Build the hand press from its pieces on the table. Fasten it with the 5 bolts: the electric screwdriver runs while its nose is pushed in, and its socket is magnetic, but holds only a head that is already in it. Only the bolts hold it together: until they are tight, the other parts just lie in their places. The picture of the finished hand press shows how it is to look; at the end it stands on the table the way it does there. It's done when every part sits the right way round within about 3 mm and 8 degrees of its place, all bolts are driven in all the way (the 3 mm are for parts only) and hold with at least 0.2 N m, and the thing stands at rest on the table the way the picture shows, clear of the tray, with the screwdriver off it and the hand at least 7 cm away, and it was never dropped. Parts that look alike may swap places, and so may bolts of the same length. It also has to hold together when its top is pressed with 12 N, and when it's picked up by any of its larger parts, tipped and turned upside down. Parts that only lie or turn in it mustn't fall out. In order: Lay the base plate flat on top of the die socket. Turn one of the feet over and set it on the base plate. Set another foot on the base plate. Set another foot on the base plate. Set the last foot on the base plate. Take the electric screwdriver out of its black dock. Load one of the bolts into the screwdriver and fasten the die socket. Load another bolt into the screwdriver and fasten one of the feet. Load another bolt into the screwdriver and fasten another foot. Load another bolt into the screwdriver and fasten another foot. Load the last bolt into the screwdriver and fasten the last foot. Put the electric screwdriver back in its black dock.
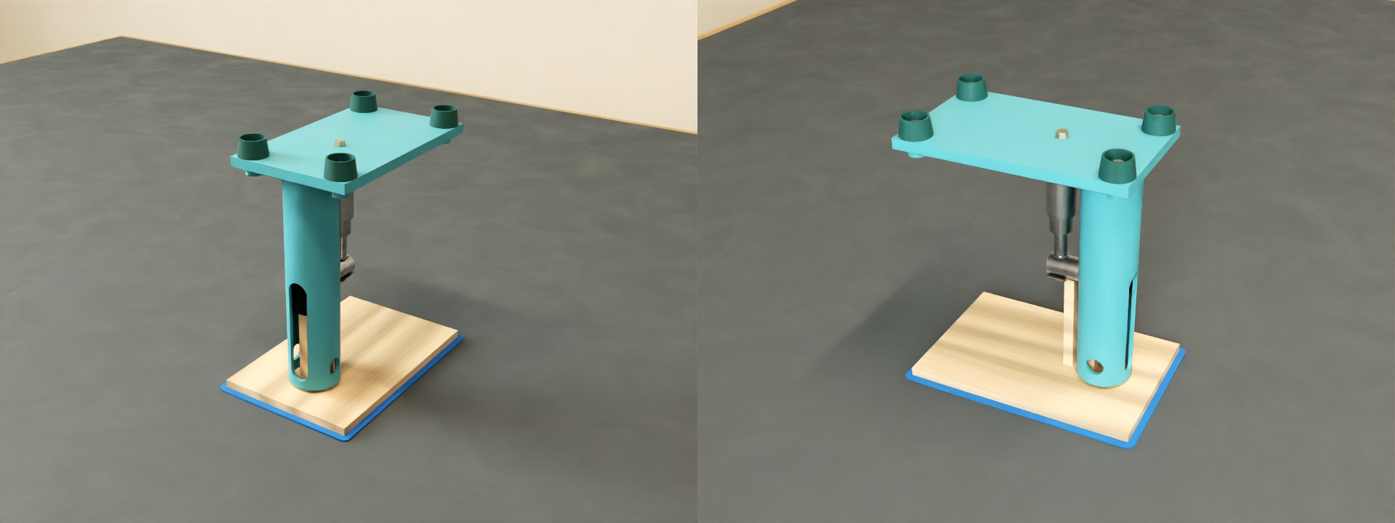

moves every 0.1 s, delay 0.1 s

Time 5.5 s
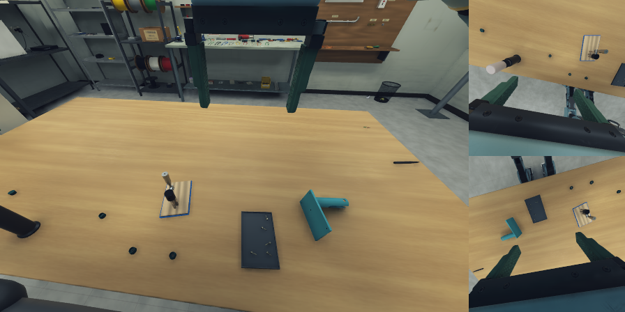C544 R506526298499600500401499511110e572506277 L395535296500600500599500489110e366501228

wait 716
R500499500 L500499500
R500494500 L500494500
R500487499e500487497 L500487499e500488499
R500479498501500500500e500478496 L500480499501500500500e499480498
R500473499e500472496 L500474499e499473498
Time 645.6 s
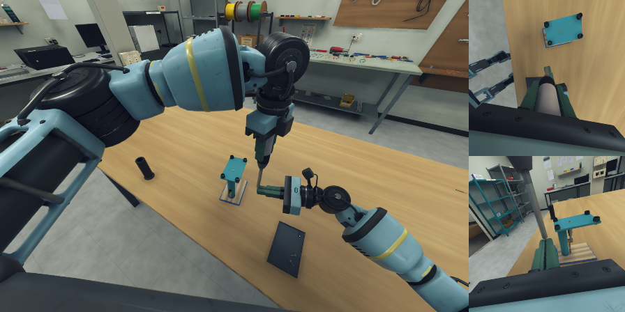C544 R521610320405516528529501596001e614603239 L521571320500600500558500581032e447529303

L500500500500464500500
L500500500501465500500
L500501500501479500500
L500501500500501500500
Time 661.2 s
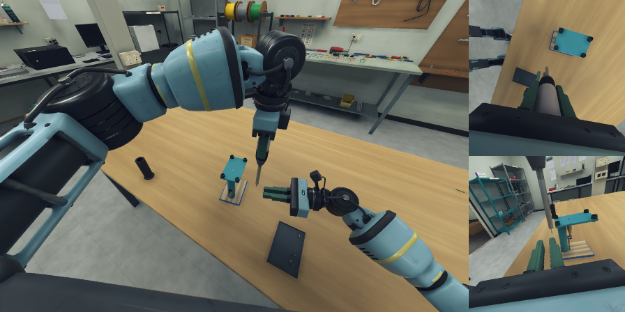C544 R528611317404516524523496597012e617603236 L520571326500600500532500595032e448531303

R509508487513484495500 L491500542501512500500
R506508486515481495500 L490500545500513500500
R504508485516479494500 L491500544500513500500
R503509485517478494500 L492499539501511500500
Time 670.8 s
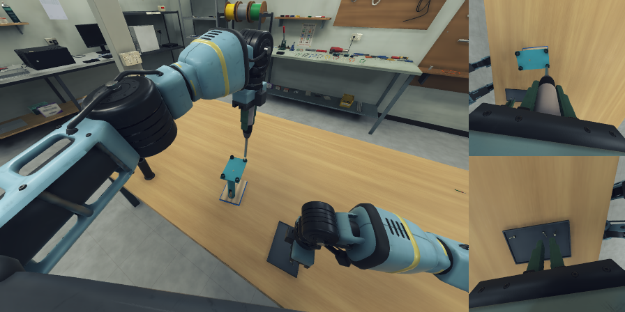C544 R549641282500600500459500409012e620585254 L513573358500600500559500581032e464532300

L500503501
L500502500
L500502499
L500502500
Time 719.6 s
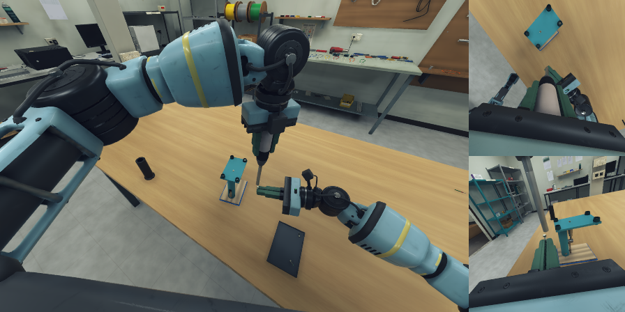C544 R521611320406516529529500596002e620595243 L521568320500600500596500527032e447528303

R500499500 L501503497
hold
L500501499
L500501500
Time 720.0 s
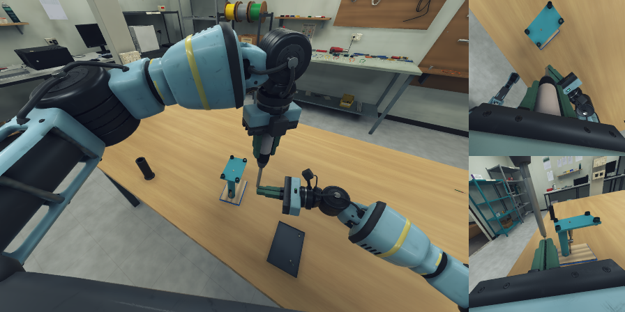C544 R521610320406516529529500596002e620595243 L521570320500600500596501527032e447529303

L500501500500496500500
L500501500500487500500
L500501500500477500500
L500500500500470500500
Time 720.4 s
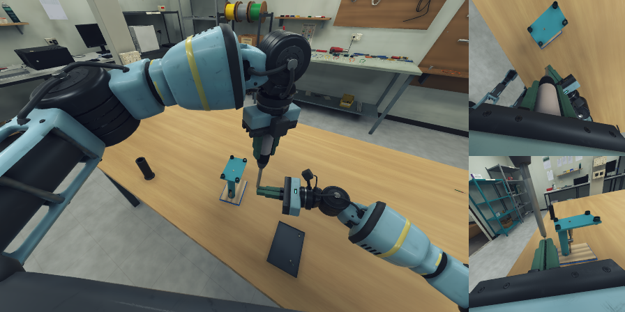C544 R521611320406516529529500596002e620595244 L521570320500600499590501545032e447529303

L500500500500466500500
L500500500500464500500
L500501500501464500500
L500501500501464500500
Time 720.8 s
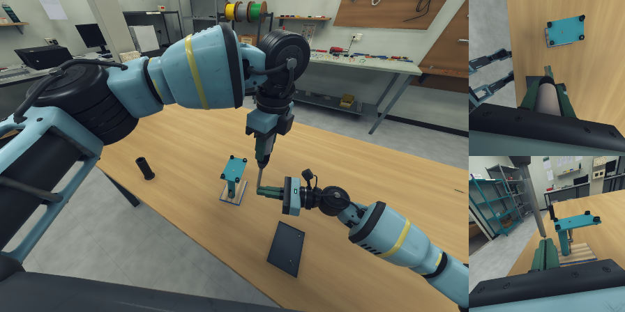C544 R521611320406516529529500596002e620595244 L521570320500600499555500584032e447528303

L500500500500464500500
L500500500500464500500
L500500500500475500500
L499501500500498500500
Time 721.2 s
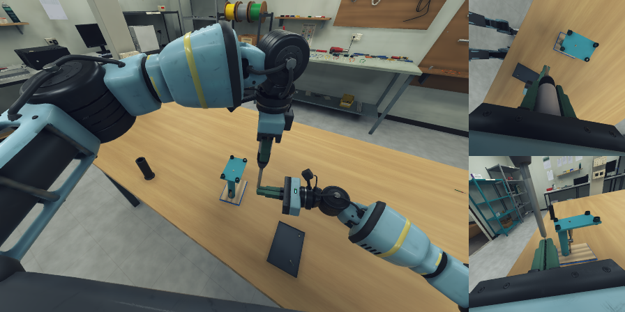C544 R521611320406516529529500596002e620595244 L521570320501600500510500600032e446527303

L499500500500512500500
L500500500500514501500
L500500500500510501500
hold
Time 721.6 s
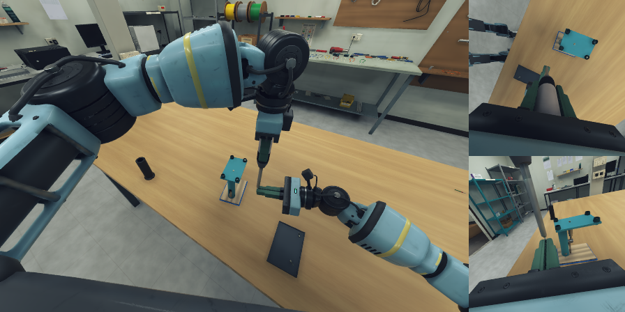C544 R521610320406516529529500596002e620595244 L521570320500600500526500597032e447527303

hold
hold
hold
Le502513502
hold
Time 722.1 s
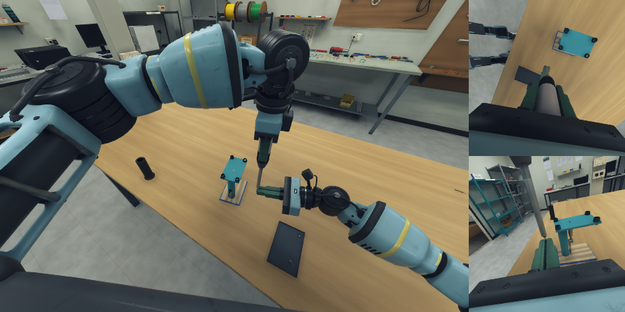C544 R521611320406516529529500596002e620595244 L521570320500600500527500596032e447530303

hold
L500501499
hold
hold
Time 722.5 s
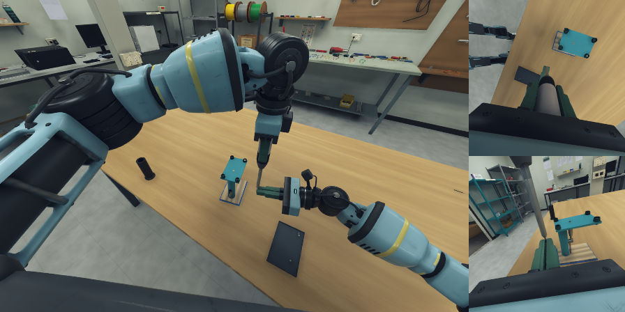C544 R521611320406516529529500596002e620595244 L521571320500600500527500596032e447531304

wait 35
L500499500
hold
hold
L500500499500502500500
L500501499500510500500
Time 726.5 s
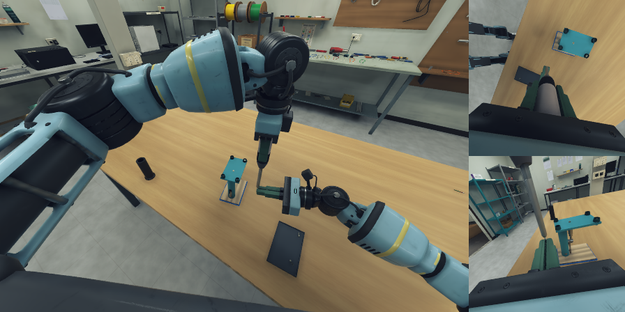C544 R521611321406516529529500596002e620595244 L521570320500600500528500596032e447531304

L500501499499519500500
L500500500499527500500
L500500500499533500500
L500501499500535500500
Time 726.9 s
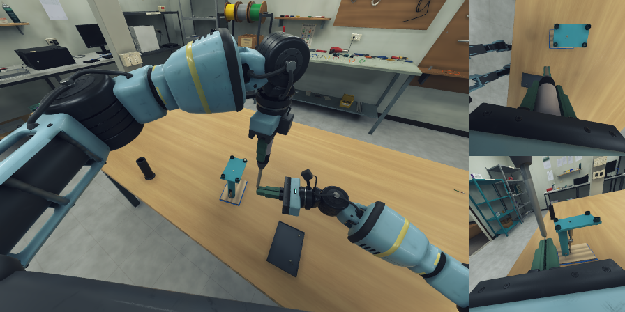C544 R521611321406516529529500596002e620595244 L521571320500600500562500579032e448532304

L500501499500536500500
L500500500499536500500
L500499500499536500500
L499500499500536500500
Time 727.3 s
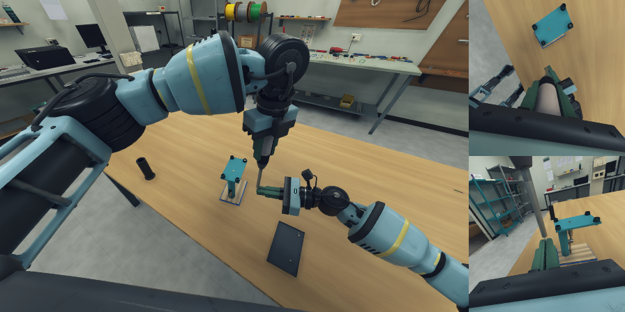C544 R521611321406516529529500596001e620595244 L521571320500600500594500535032e448533304

L499500499500532500500
L499501500499512500500
L500501500499492501500
L500500500500486501500
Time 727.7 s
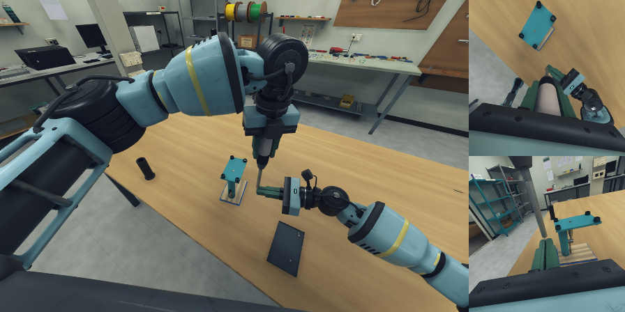C544 R521611320406516529529500596001e620595244 L521571320500600500599500516032e448534304

R501499500 L500500499500488500500
L500500499500493500500
hold
L500500500
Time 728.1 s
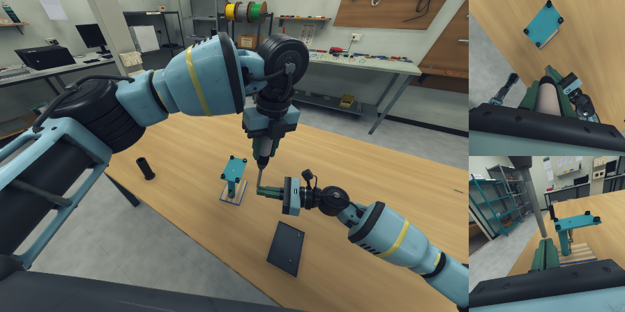C544 R521611320406516529529500596002e620595244 L521571320500600500596500527032e448533304

hold
Le501505501
hold
hold
hold
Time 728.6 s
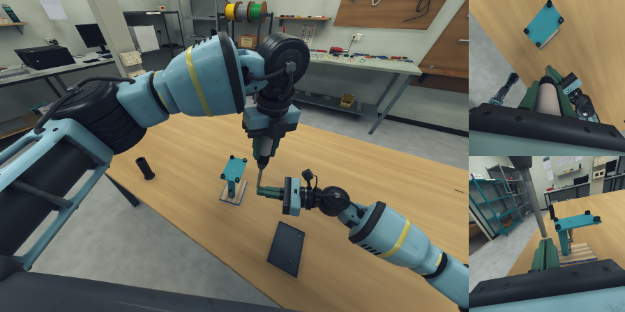C544 R521610320406516529529500596002e620595243 L521571319500600500596500527032e448534304

hold
hold
hold
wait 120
R500500500500500500514
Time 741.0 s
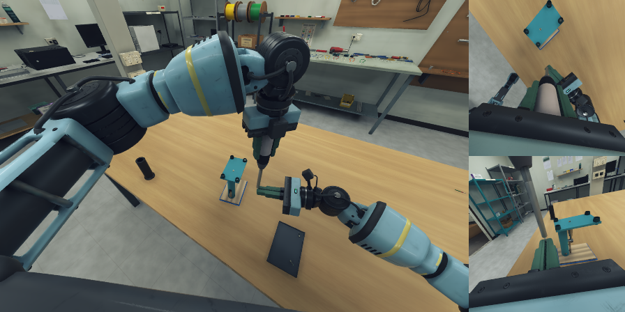C544 R521610320406516529529500596002e620595243 L521571319500600500596500527032e448534304

R500500500500500500510
hold
hold
hold
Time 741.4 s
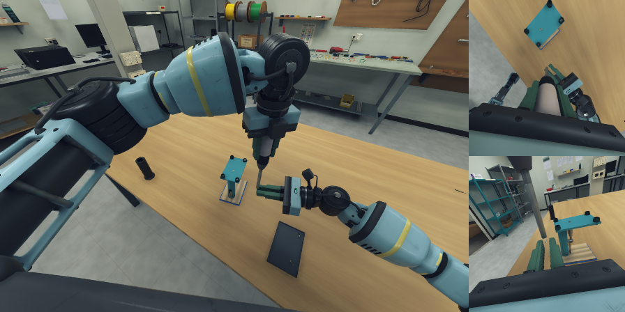C544 R521610320406516529529500596012e620595243 L521571319500600500596500527032e448534304

R502500499
R504500498 L500498500e499494499
R509501497500500499500 L499498501500498500500e497491499
R513503495499500498500 L496499503500496500500
R516506492498501495500 L493500507500492500500e493496500
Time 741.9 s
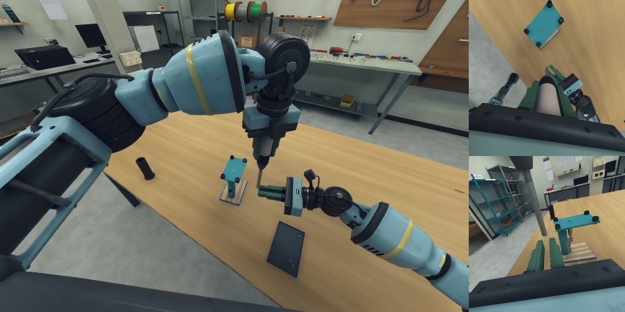C544 R524611319406517529529500596012e623594241 L521571320500600500596500529032e447532304

R517507489497501491500 L490499509500487500500
R515512485494501486500 L485500512500482500500
R513516482491502482500 L481501516500479500500
R512516480491502479500 L480500517500478500500
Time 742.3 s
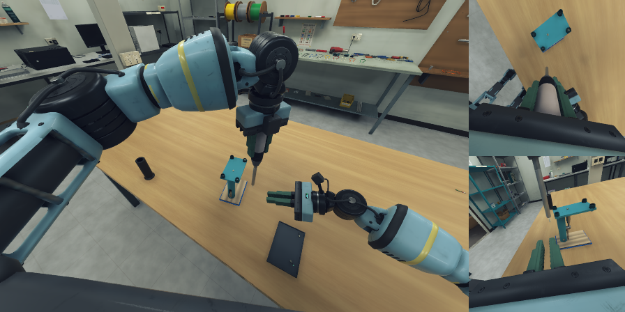C544 R531615314410534529531502595012e631582241 L515571324500600500587500549032e442531304

R511517478490502477500 L481500516500478500500
R511518477489503476500 L483500514500480500500
R511518476488503475500 L485500512500483500500
R511519476488503474500 L489500508500488500500
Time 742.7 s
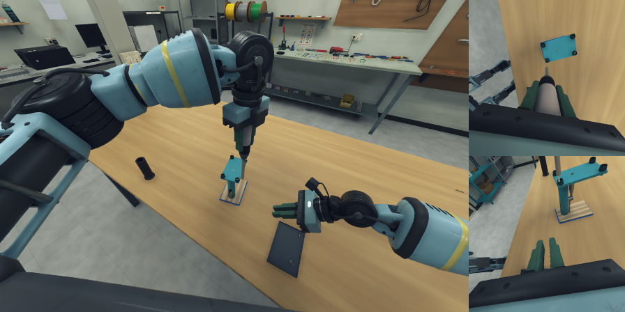C544 R535622304429566524536505593012e634570245 L508571331500600499568500574032e437532304

R511519477489503473500 L493499505500492500500
R512518477489503473500 L497499503500495500500
R513516477488503473500
R513515476488503473500e479498529
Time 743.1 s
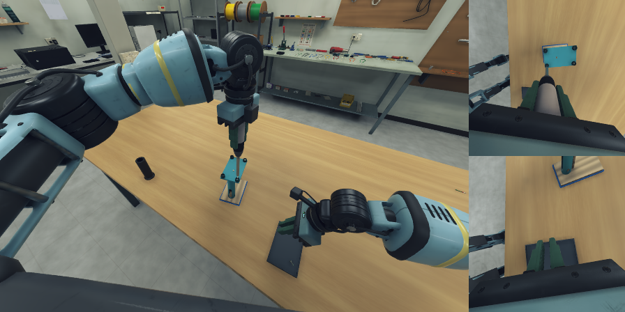C544 R540630293461591513542505591012e629569253 L505571333500600499559500581032e435532304

R513514475488503473500
R513514475488503474500
R512514475488503475500
R510511478490502478500
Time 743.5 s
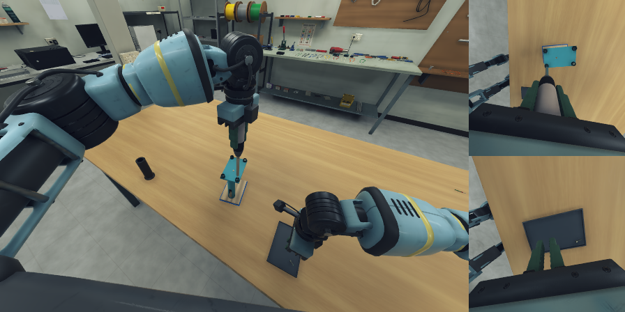C544 R546637283499600497548503588012e619570265 L505572333500600499559500581032e435532304

R509508482492502481500
R507505486493501486500
R504503491495501491500
R502502495497501495500
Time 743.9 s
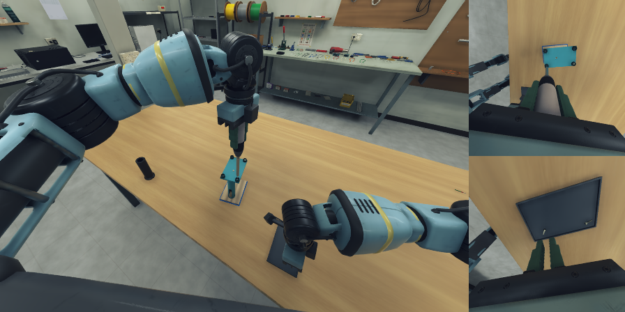C544 R550640276524596485551501586012e611572271 L505572333500600499559500581032e435532304

R500501498499500498500
hold
R500500499
hold
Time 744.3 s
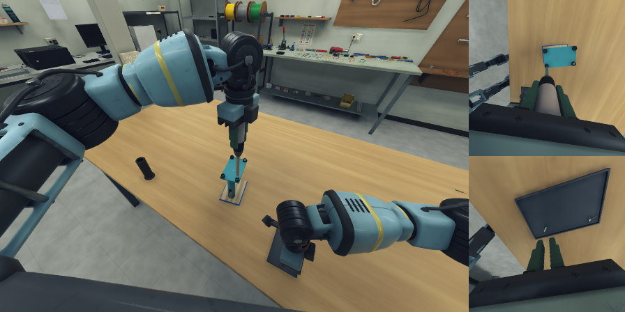C544 R550640275527595484551500586012e610573271 L505572333500600499559500581032e435532304

hold
hold
hold
hold
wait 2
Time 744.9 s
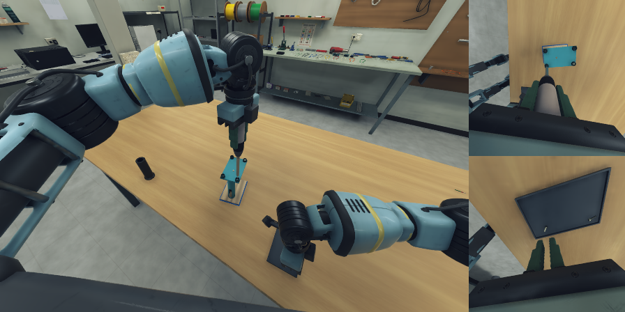C544 R550640275526595484551500586012e610573271 L505572333500600499559500581032e435532304

hold
hold
hold
hold
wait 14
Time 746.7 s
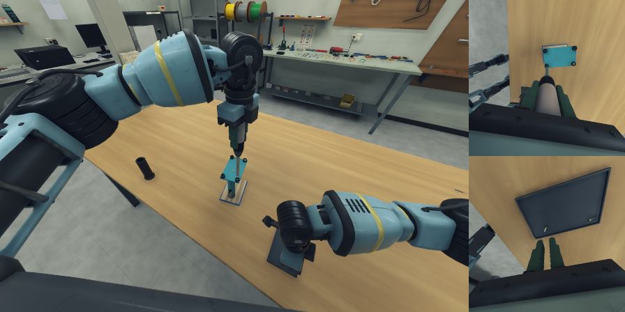C544 R550640275526595484551500586012e610573271 L505572333500600499559500581032e435532304

hold
hold
hold
hold
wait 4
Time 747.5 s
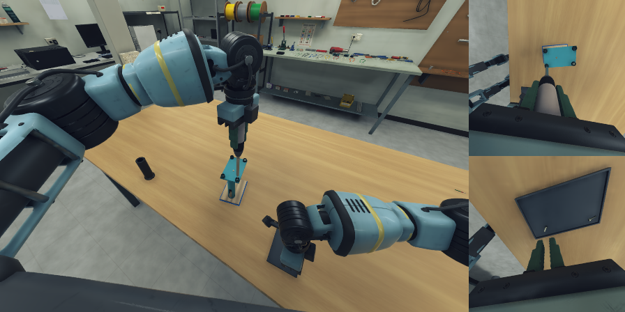C544 R550640275526595484551500586012e610573271 L505572333500600499559500581032e435532304

hold
hold
hold
hold
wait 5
